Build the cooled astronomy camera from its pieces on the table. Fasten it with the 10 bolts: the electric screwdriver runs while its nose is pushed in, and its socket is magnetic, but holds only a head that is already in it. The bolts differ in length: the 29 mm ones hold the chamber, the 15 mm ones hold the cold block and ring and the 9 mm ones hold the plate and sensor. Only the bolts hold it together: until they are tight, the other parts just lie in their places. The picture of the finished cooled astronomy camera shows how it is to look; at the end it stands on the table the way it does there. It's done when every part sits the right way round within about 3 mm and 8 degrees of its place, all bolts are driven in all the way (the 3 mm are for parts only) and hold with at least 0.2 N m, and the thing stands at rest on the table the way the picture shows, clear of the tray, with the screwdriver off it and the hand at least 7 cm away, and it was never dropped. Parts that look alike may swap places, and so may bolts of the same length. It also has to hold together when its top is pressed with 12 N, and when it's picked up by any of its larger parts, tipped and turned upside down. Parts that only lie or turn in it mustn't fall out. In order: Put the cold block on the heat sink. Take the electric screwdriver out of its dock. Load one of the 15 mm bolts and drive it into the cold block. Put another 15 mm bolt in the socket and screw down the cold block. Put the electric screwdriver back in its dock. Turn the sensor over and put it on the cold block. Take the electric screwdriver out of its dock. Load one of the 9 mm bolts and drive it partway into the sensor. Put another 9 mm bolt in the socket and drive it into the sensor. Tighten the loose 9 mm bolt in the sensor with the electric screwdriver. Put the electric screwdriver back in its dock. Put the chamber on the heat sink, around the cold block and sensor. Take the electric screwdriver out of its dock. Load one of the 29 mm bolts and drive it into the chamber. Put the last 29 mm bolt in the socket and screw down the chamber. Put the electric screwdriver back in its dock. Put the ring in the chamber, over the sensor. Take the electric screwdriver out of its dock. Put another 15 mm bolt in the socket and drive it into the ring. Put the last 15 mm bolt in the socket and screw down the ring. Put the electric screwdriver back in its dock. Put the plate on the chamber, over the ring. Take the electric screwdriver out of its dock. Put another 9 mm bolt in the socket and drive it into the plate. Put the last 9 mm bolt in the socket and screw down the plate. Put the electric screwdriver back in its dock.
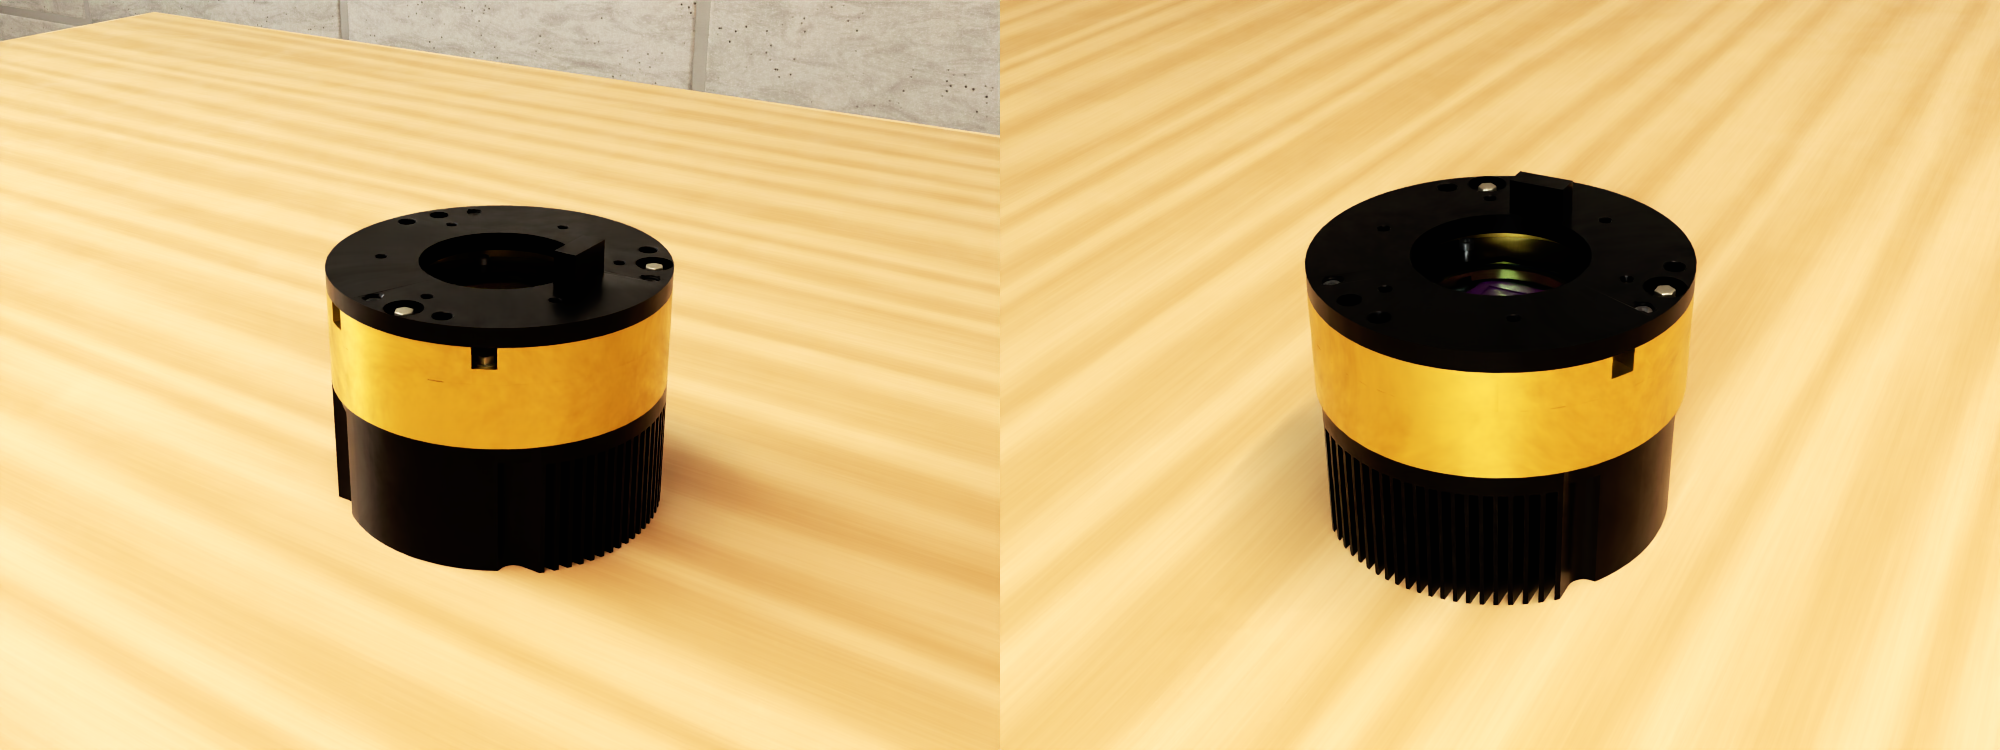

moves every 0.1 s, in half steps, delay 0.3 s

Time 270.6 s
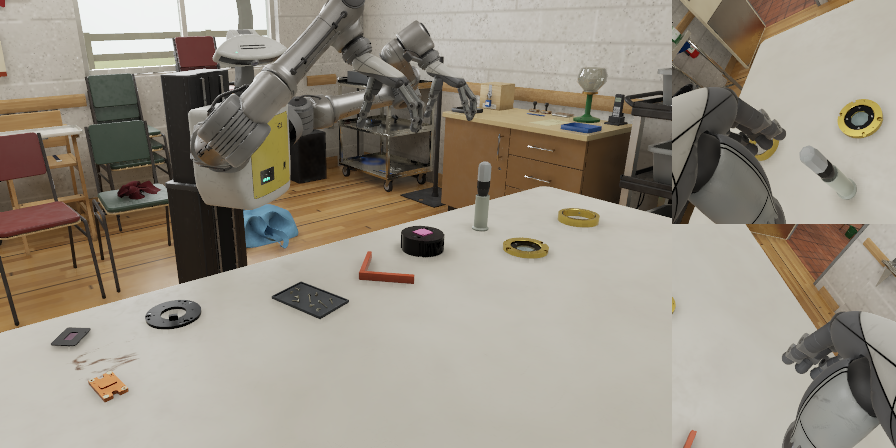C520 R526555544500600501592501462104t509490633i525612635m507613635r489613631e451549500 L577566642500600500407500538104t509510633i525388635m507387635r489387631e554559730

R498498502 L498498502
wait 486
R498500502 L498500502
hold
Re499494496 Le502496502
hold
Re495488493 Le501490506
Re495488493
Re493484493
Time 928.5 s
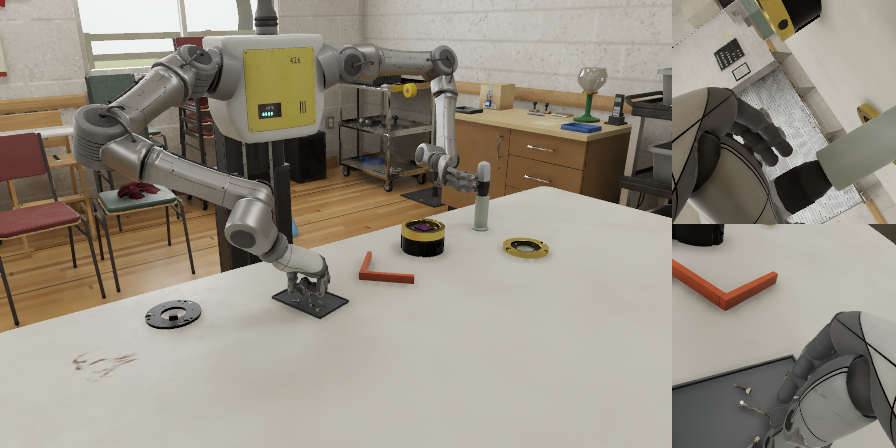C520 R481642519498595531600500506000t518539622i519561624m507547581r489544572e382555521 L600615635584509446554500584061t512488634i525411635m507411635r489410631e583539732

Lt501496500i500505500m500505500r500505500
L498498500i500505500m500505500r500505500
Lt500497500i500505500m500505500r500505500
Lt500497500i500505500m500505500r500505500
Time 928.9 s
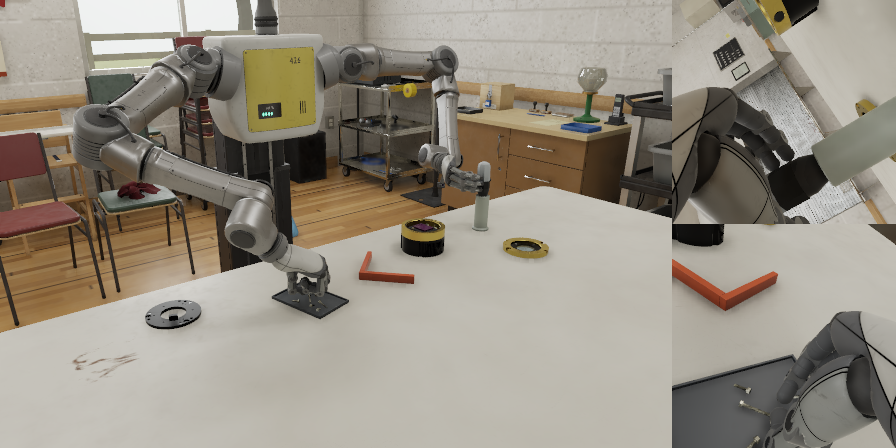C520 R481642519498595531600500506000t518539622i519561624m507547581r489544572e382555521 L602615634584509446554500584047t513481634i525418635m507418635r489417631e584539732

Lt501497500i500505500m500505500r500505500
Lt501497500i500505500m500505500r500504500
Lt501497500i500505500m500505500r499504500
Lt500497501i500500499m500499500r499504500
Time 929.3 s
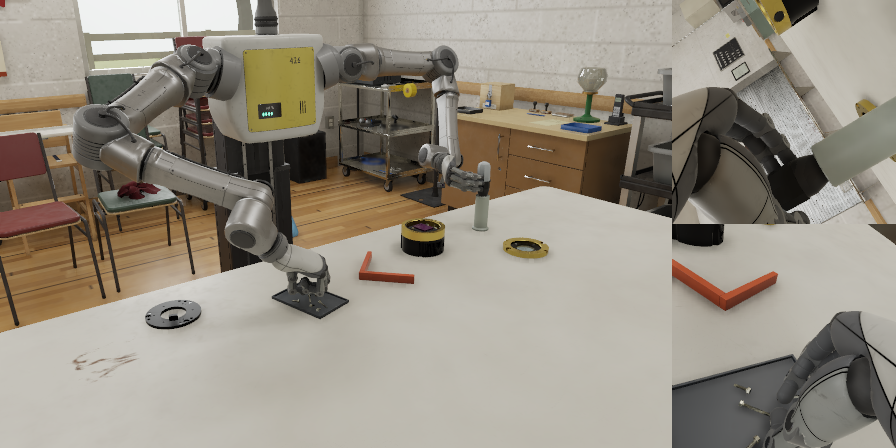C520 R481642519498595531600500506000t518539622i519561624m507547581r489544572e382555521 L602615634584509446554500584038t514478634i525424635m507424635r489424631e584539732

Lt501497501i500499500m500498500r500504500
Lt501496501r500504500
Lt501494500r500499500
Lt500497500i500501500m500501500r500501500
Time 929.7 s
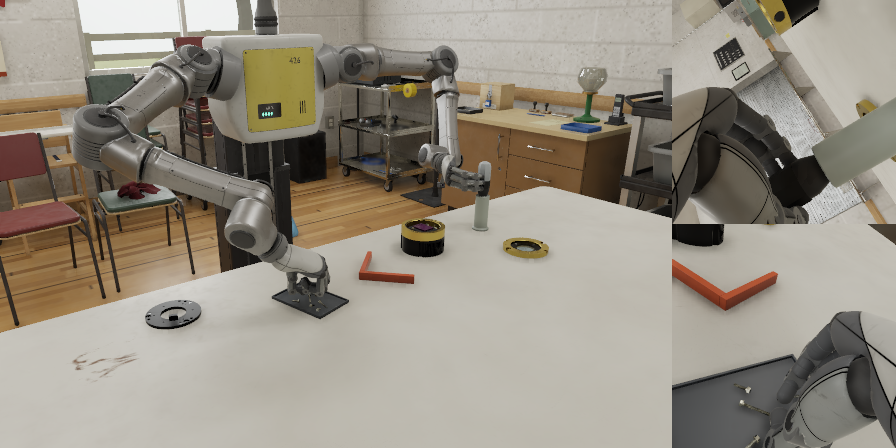C520 R481642519498595531600500506000t518539622i519561624m507547581r489544572e382555521 L602615633584509446554500584033t514475634i525425635m507425635r488428631e584539732

Lt501486496i499508498m500504499r500502499
Lt502475492i499514496m500508498r500504499
Lt503468488i498517495m500509497r500505499
Lt503470489
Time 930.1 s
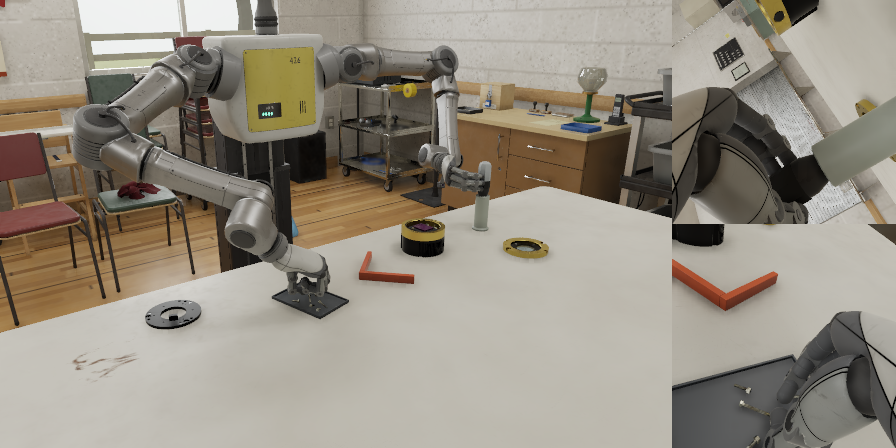C520 R481642519498595531600500506000t518539622i519561624m507547581r489544572e382555521 L602615634584509446554500584031t515472635i525425636m507425635r488427632e584539732

Lt503469489i498518495m499509497
Lt503469489r500506498
Lt503469489
Lt503469488i499517495
Lt503469488r501505499
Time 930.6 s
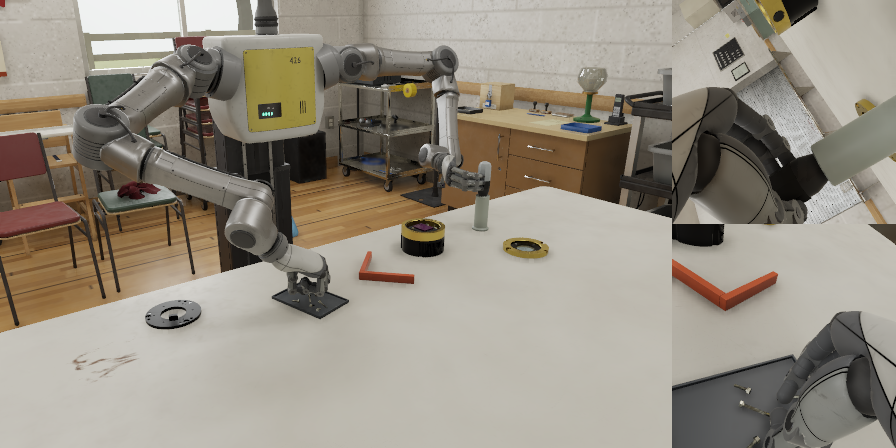C520 R481642519498595531600500506000t518539622i519561624m507547581r489544572e382555521 L602615634584509446554500584027t515470634i524426635m507427635r488428632e584539732

Lt503469488
Lt503469488
Lt503469489
Lt503469489
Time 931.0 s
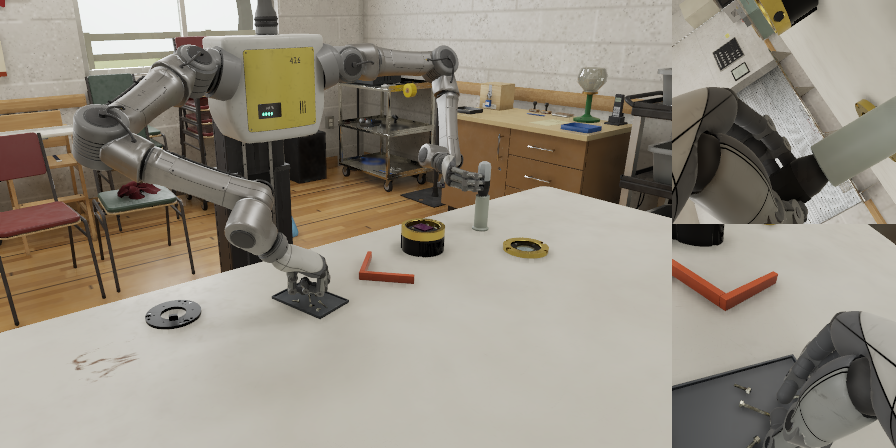C520 R481642519498595531600500506000t518539622i519561624m507547581r489544572e382555521 L602615634584509446554500584027t515471634i525427635m506427635r489428631e584539732

Lt503469489
Lt503469489
Lt503469489
Lt502469489
Lt502469489
Lt502469489m500508497
Lt502469489
Lt502469489
Lt502469489
Lt502469489
Lt502469489
Ri500501500 Lt502469489
R499502506 Lt502469489
R500506512498502500500 Lt502469489
R499512520498504500500e502500498 Lt502469489
R500516526 Lt502469489
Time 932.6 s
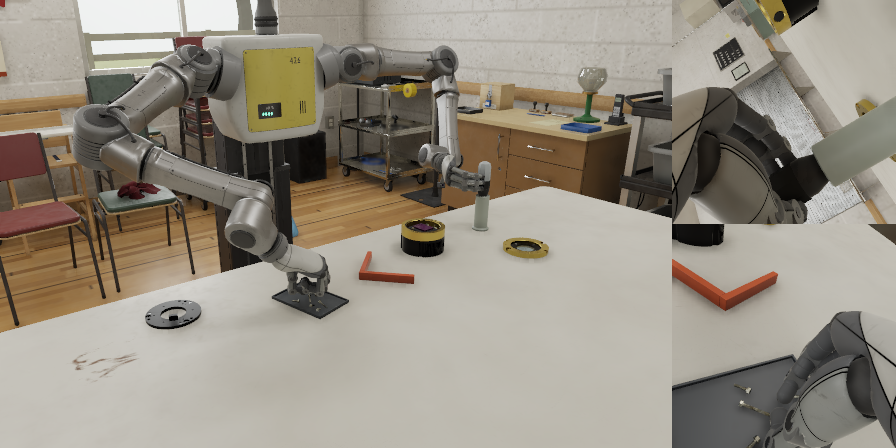C520 R481642519498595531600500506000t518539622i519562624m507547581r489544572e382555521 L602615634584509446554500584027t515471634i525427635m506427635r489428631e584539732

R501518522500504500500 Lt502469489
R500518514 Lt502469489
R499516508 Lt502469489
R497512504 Lt502469489
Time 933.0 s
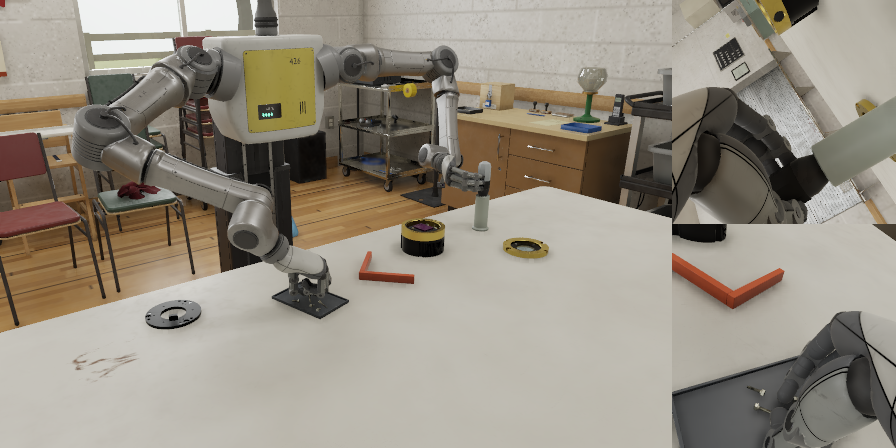C520 R482645523499595530600501503000t518539622i519562624m507547581r489544572e382555521 L602615634584509446554500584027t515471634i525427635m506427635r489428631e584539732

R498506500 Lt502469489
Lt502469489
Ri499501500 Lt502469489r499506498
Lt502469489
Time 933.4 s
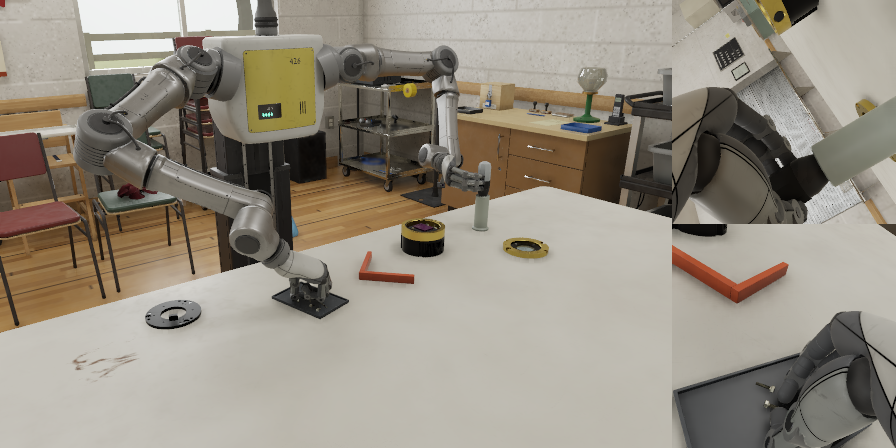C520 R482648524499595530600500502000t518539622i519562624m507547581r489544572e382557521 L602615634584509446554500584027t515471634i525427635m506427635r489428631e584539732

Rt500499500 Lt502469489
Lt502469489r500505499
R496500499 Lt502469489
R494500497 Lt502469489
R495500493i499501501 Lt502469489
Ri499501501 Lt502469489
Rt500501501i500499501 Lt502469489
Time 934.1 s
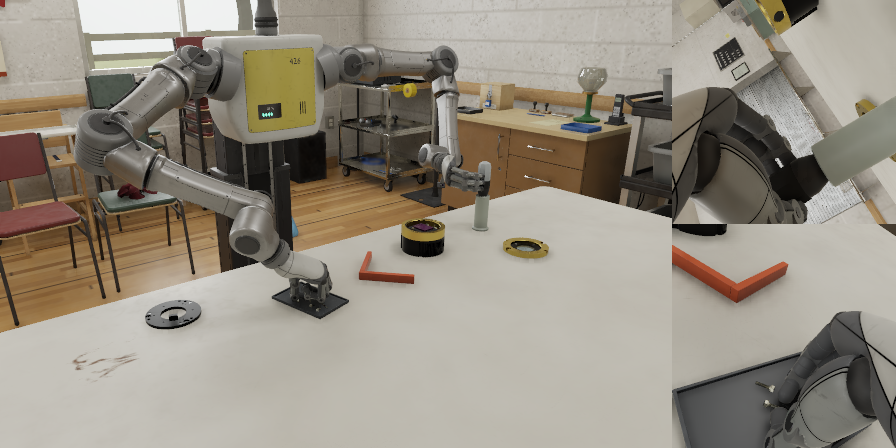C520 R482648524499595530600500502000t518539622i519562623m507547581r489544572e382557521 L602615634584509446554500584027t515471634i525427635m506427635r488428631e584539732

Rt501504501i501496501 Lt502469489
Lt501469489
Rt501505500i501495500 Lt501469489r501506498
Rt500503499i500498499 Lt501469489
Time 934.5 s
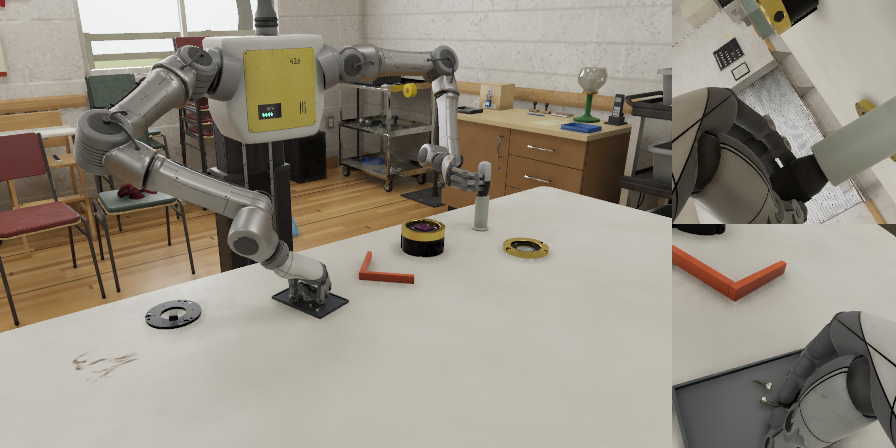C520 R482648523499595530600500502000t518539622i519562623m507547581r489544572e382557521 L602615634584509446554500584027t515471634i525427635m506427635r488428631e584539732

Rt500505498i500495498m500500498r500500498 Lt501469489
R498500502t501508497i501493496m500500496r500500497 Lt501469489r500505498
Rt500505498i500496498r500500497 Lt501469489
Rm500500496r500500497 Lt501469489
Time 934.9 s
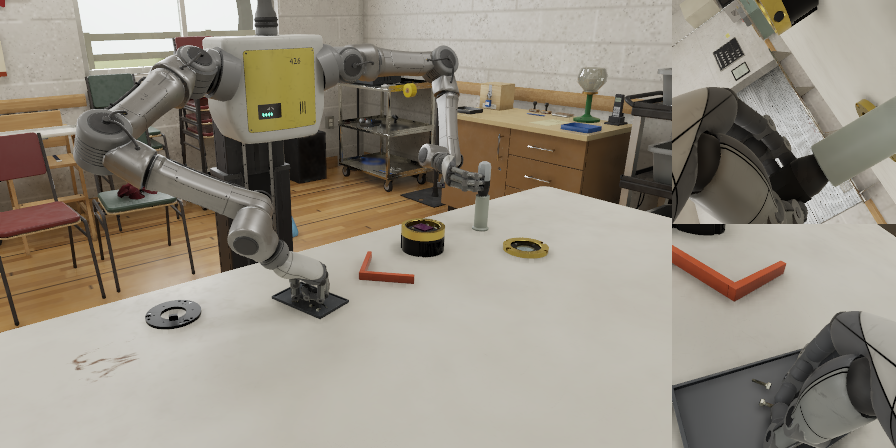C520 R481648523499595530600500502000t519544622i520557623m507547581r489544572e382557521 L602615634584509446554500584027t515471634i525427635m506427635r489428631e584539732

Ri501496498m500500497r500500497 Lt501469489r500504499
Rt500505498m500500497r500500497 Lt501469489
Rt500505498m500500497r500501497 Lt501469489
Rt500506498 Lt501470489
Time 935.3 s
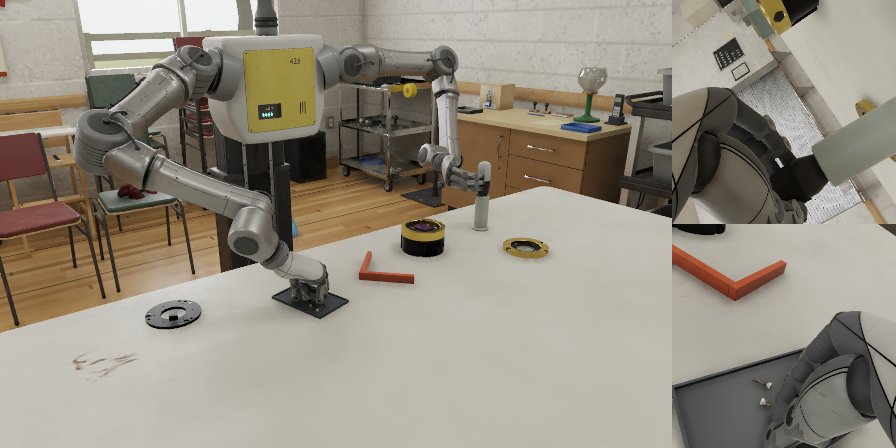C520 R481648523499595530600501502000t519544622i520556623m507547576r489544568e382557521 L602615634584509446554500584027t515471634i525427635m506427635r489428631e584539732

Ri501495498m500501497r500501498e478556525 Lt501470489
Rt501507497i501494497r500501498 Lt501470489
Rt501507497i501493497m500501497r500501498 Lt501470489
Rt501507497i501494497r500501498 Lt501470489r500505499
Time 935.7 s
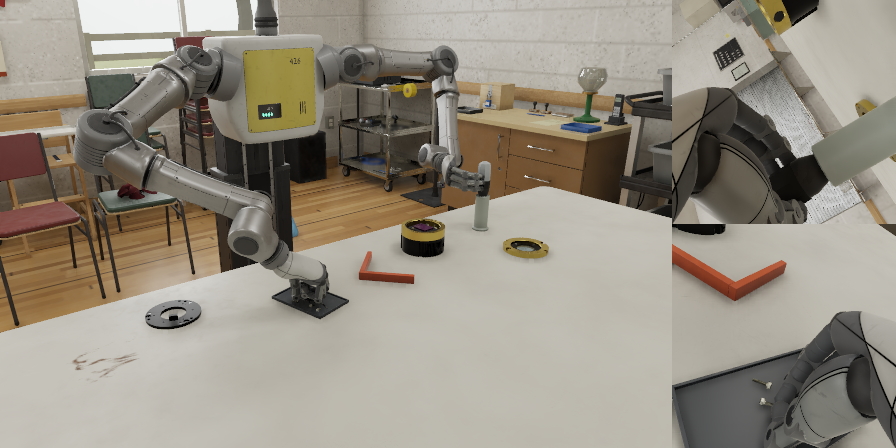C520 R481648523499595530600501502000t519545622i520556623m507547573r489544564e382557521 L602615634584509446554500584027t515471634i525427635m506427635r489428631e584539732

Rt501507497m500501498r500501498 Lt501470489
R498496502t501508497 Lt501470489
R498490502t501507497m500500499 Lt501470489
R500480502t501507497 Lt501470489
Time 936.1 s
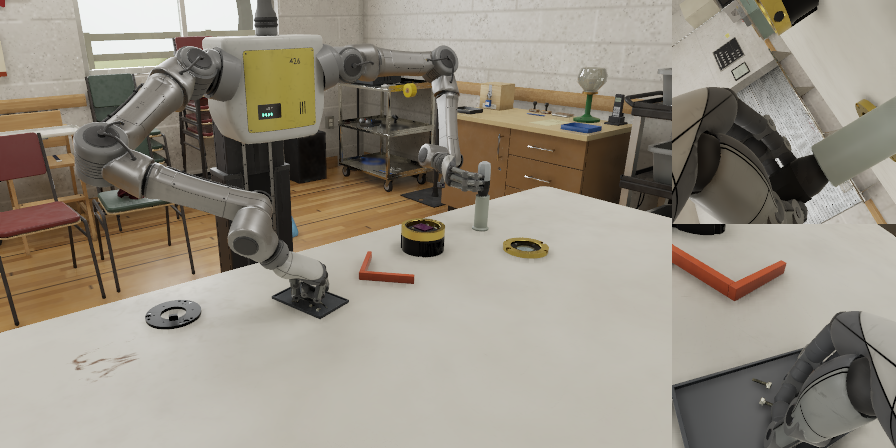C520 R482648523499595530600500502000t519545622i520556623m507548569r489546562e379564524 L602615634584509446554500584027t515471634i525427635m506427635r488428631e584539732

R498476502t501507497 Lt501470489
R498476502t501507497 Lt501470489
R498482502t501507497 Lt501470489
Rt501507497 Lt501470489
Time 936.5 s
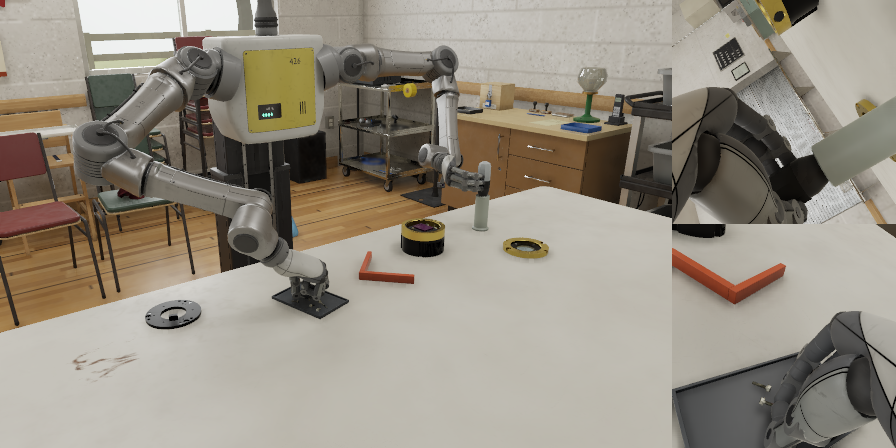C520 R482645523499595530600501502000t519545622i520556623m507548568r489546561e378562524 L602615634584509446554500584027t515471634i525427635m506427635r488428631e584539732

Rt501507497 Lt500470489
Rt501507497 Lt500470489
Rt501507497 Lt500470489
Rt501507497 Lt500470489
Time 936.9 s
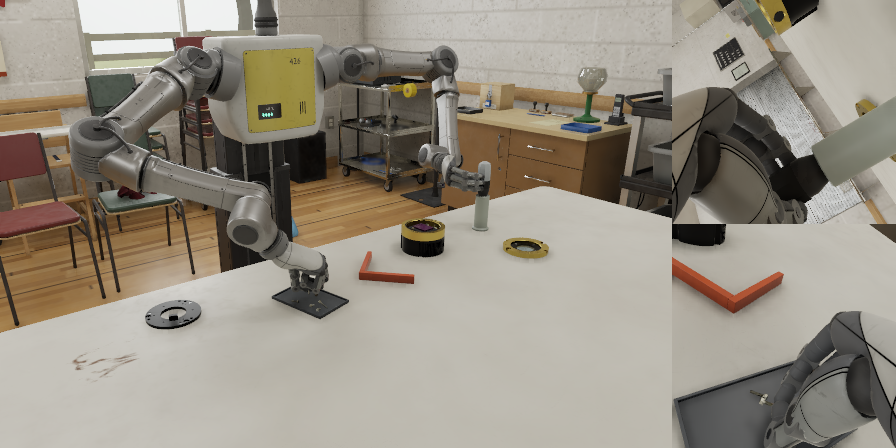C520 R481643524499595530600501502000t519545622i520556623m507548568r489546561e378561524 L602615634584509446554500584027t515471634i525427635m507427635r488428631e584539732

Rt501507497 Lt500470489
Rt501507497 Lt500470489
Rt501507497 Lt500470489
Rt501507497 Lt500470489m500508497
Rt501507497 Lt500470489
Lt500470489
Lt500470489
Lt500470489
R498494500500502498500 L498494500t500470489
R498488498 L498490500t500470489
R501478494506506501500 L496474497t500470489
R504470490512512500500 L494458497t500470489
R505462483520518499500 L494442497t500470489
R507456479528522500500 L496428499t500470489
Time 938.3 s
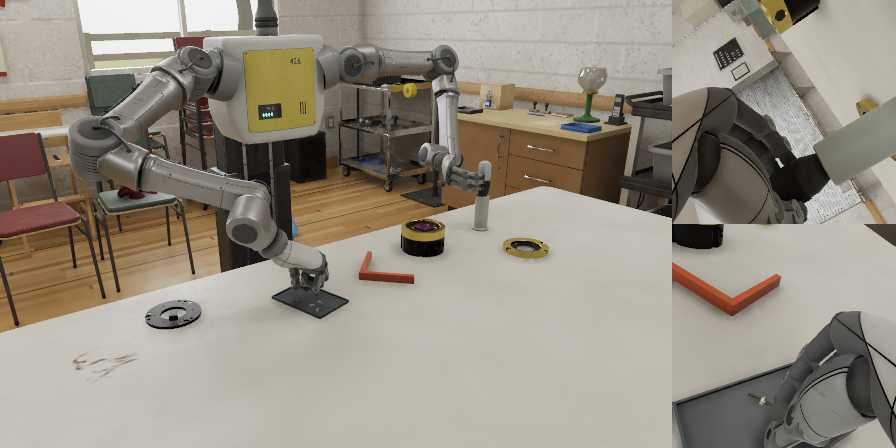C520 R482641523500595532600500500000t519545622i520556623m507548568r489546561e377560523 L602613633584509446554500584027t515471634i525427635m507427635r488428631e584537732

R510452475535526499500 L498418500t500470489r500506498
R512454476539530498500 L498414500t500470489
R510456473541528496500 L489420492496500499500t500470489
R510458473541526494500 L478432482491498503500t500470489r500505498
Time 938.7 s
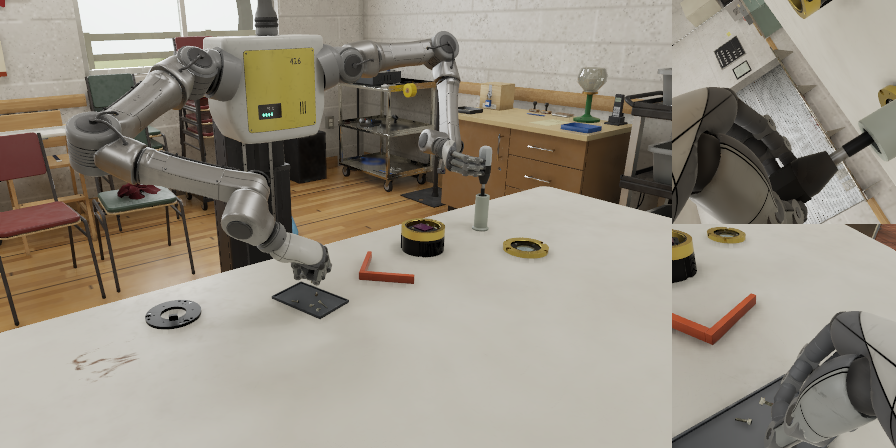C520 R484631519506587549599502484000t519545622i520556623m507548568r489546561e377558523 L602599633584509446554500584027t515471634i525427635m507427635r488428631e583523732

R510460473542526492500 L465450466485496504500t500469489
R508462473542524492500e508514503 L449470450479494507500t500470489
R508464477538520490500 L437488436474494508500t500470489r500504499
R507468483534516491500 L432498427474494510500t500470489e521648483
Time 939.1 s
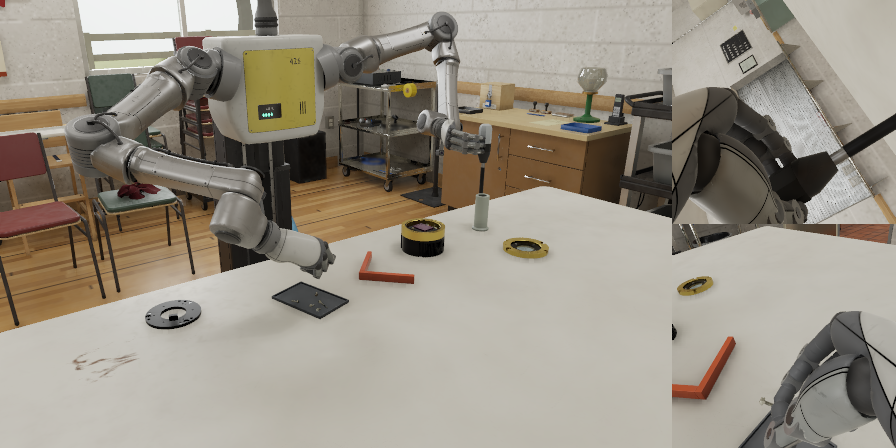C520 R487623515519571568595505468000t519545622i520556623m507548568r489546561e377559523 L599586630584509447553504585027t515471634i525427635m507427635r488428631e582513731

R504478488526512492500t501507496e506516503 L427504424474494512500t500470489
R503484492517508495500 L423502423474496514500t500470489
R503488496509504497500 L421500425474496514500t500470489
L421508425477498515500t500470489e481662426
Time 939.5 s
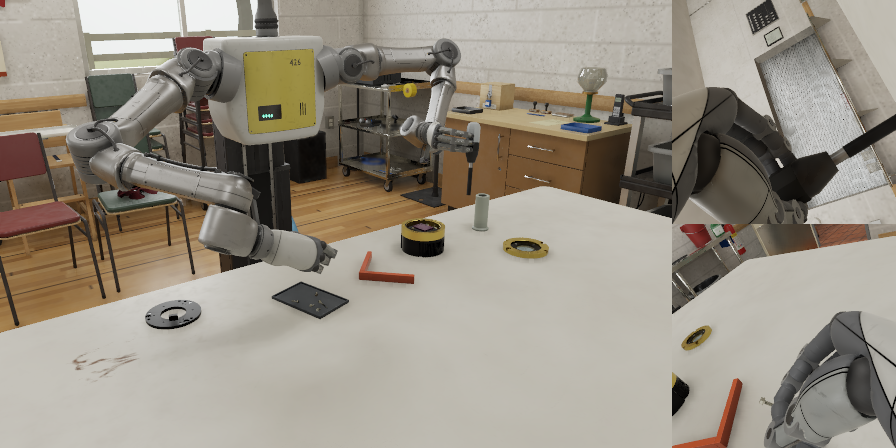C520 R490615511534548581589510456000t519545622i520556623m507548568r489546561e378564524 L585584614587506450547525585027t515471634i525427635m507427635r488428631e586543728

Rt501508497 L424504426480498513500t500470489
L424502426480500513500t500470489e465626410
L424502428479502515500t500470489
L426502428481502515500t500470489e456596404
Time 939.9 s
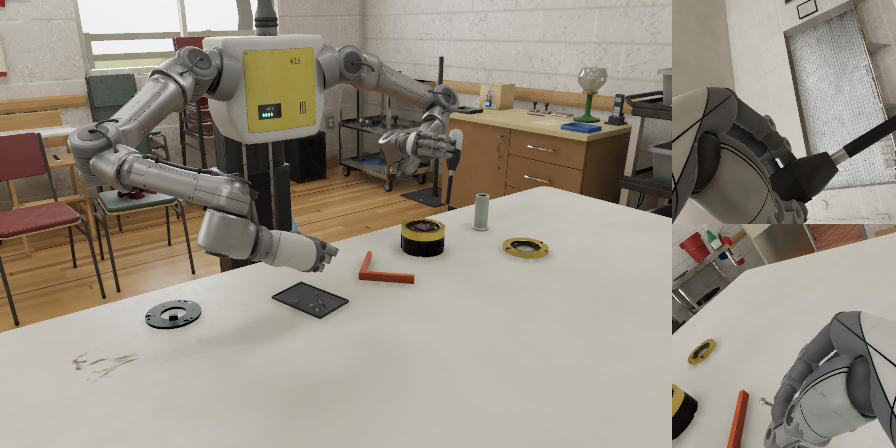C520 R491613510536544582589511455000t519545622i521556623m507548568r489546561e379563524 L569585598588507452540544580027t515471634i525427635m507427635r488428631e582577714

L425504424484504514500t500470489
R498498502 L423504421484506514500t500470489
L423504423486506514500t499470489e444562402
L422504429488508514500t499470489
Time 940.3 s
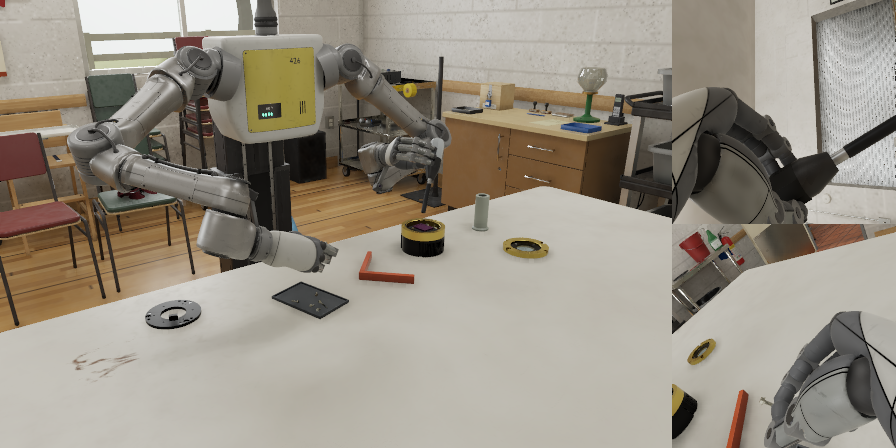C520 R491613510536544582589511455000t519545622i520556623m507548568r489546561e379563524 L553587581587509451536558573027t515471634i525427635m507427635r488428631e572599693

L424504432488510514500t499470489e448538415
L426504432488510512500t499470489
L428506432488510512500t499470489e451522422
L431506433490512513500t499470489
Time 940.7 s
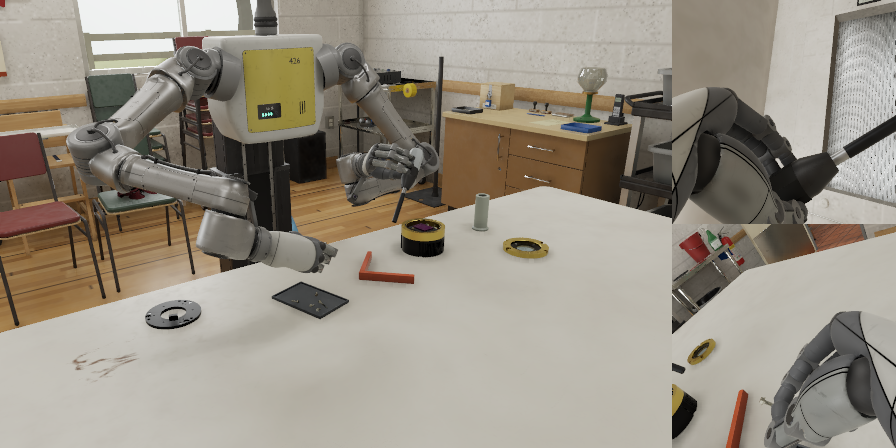C520 R490613510536544582589510455000t519545622i520556623m507548568r489546561e378563524 L537588565583512446532569565027t515471634i525427635m507427635r488428631e559611674

L439506436492512511500t499470489
L446504443493512507500t499470489
L458502459493510505500t499470489e479498454
L470500473495508503500t499470489
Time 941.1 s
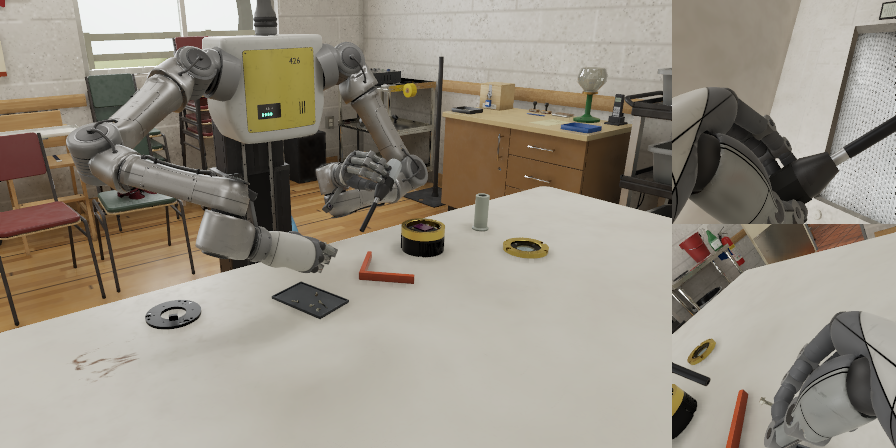C520 R490613510536544582589510455000t519545622i520556623m507548568r489546561e378563524 L522590549578515439530576557027t515471634i525427635m507427635r488428631e548615658

L484500487t499470489
L496498499500502502500t499470489
L501498504t499470489
Lt499470489
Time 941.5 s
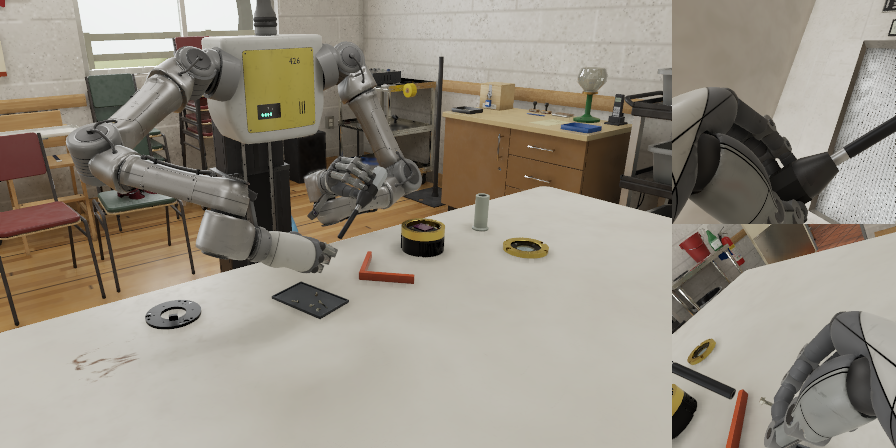C520 R490613510536544582589510455000t519545622i520556623m507548568r489546561e378563524 L514591542574514435531579553027t515471634i525427635m507427635r488428631e544615651

Lt499470489
Lt499470489
Lt499470489
Lt499470489
Lt499470489
Lt499470489
Rt502508496 Lt499470489
Lt499470489
Ri500495498 Lt499470489
Lt499470489
Lt499470489
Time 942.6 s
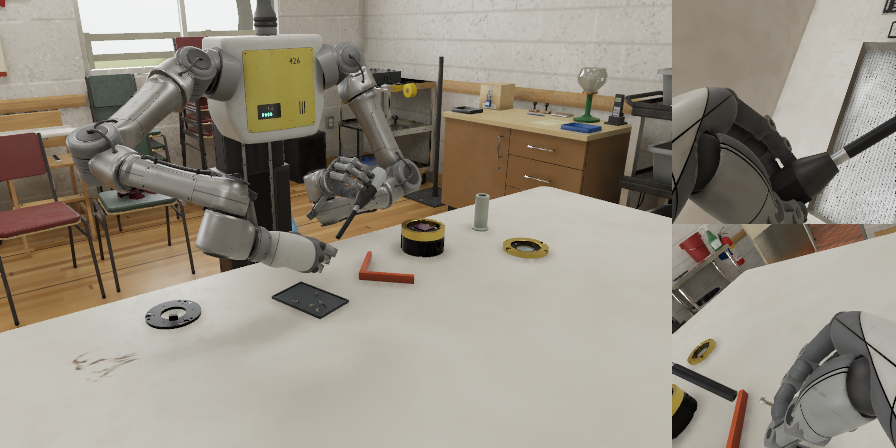C520 R490613510536544582589510455000t519545622i520556623m507548568r489546561e378563524 L514591542574515434531579553027t515471634i525427635m507427635r488428631e544615651

Lt499470489
Lt499470489
Lt499470489
Lt499470489
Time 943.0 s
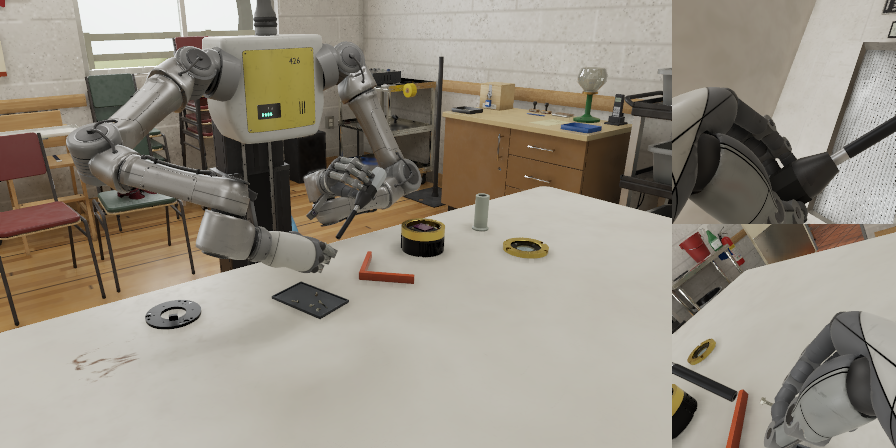C520 R490613510536544582589510455000t519545622i520556623m507548568r489546561e378563524 L514591542574515434531579553027t515471634i525427635m507427635r488428631e544615651

Lt499470489
Lt499470489
Lt499470489
Lt499470489
L496494499501502496500t499470489
L490490496500504490500t499470489
L484486496501506482500t499470489
L479480493500508474500t499470489
L474476488501512468500t499470489
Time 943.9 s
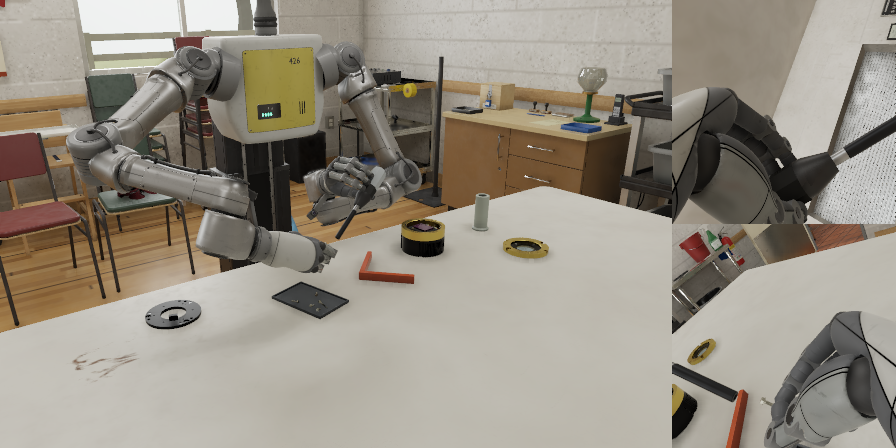C520 R490613510536544582589510455000t519545622i520556623m507548568r489546561e378563524 L514590542574514434533578553027t515471634i525427635m507427635r488428631e544615651

L470474485501514466500t499470489
L474474486501512468500t499470489e533466469
L476476486501512468500t499470489
L478482486500510472500t499470489
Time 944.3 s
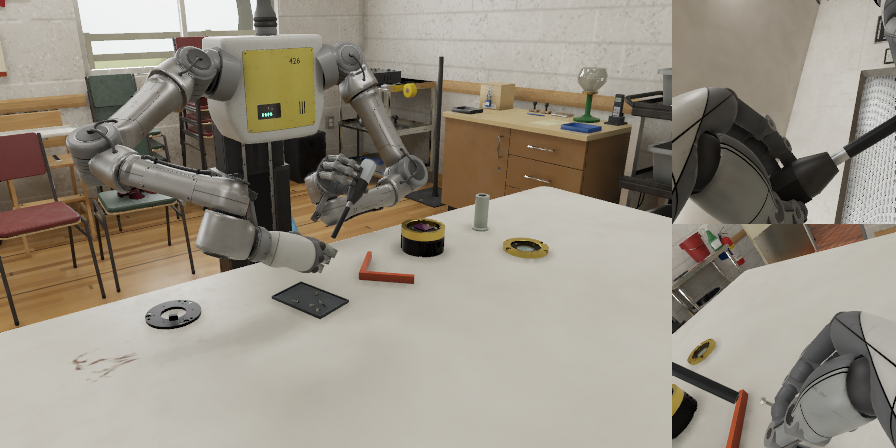C520 R490613510536544582589510455000t519545622i520556623m507548568r489546561e378563524 L508585538570497428555567550027t515471634i525427635m507427635r488428631e550611646

L480490487501510478500t499470489
L485496490500506486500t499470489
L491502493t498470489
Rt501508496 L494504497500502498500t498470489
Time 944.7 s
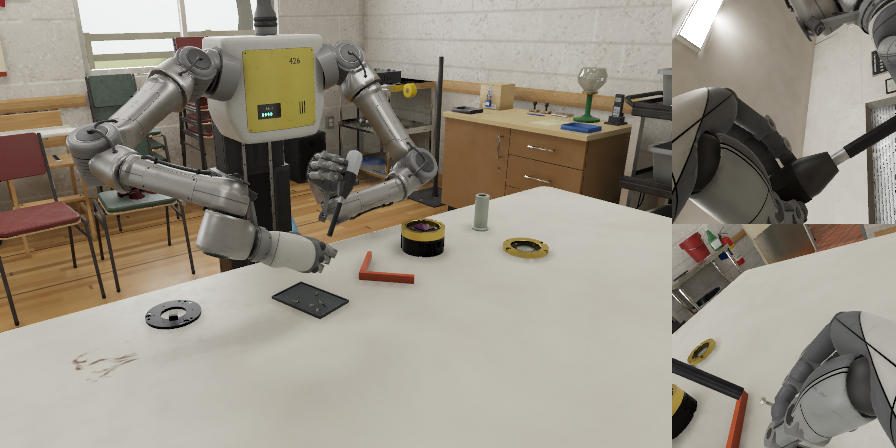C520 R490613510536544582589510455000t519545622i520556623m507548568r489546561e378563524 L503582535563485424569555546027t515471634i525427635m507427635r488428631e554606642

R500496502t501508496 L498502500t498470489
Rt501508496 Lt498470489
Rt501508496 Lt498470489
Rt501508496 Lt498470489
